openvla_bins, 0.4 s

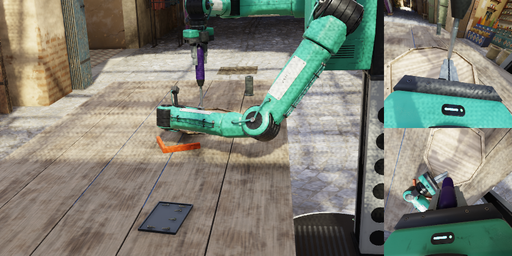R 29 -253 1830, 5 95 31, 81 -22 54, 33. L 33 -71 1879, 59 -15 79, 80 14 -58, 2. Base. Camera 589, -5 -95 -31

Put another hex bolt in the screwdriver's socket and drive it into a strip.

129 136 132 128 128 128 54 128 128 128 128 128 128 0 128 128 128
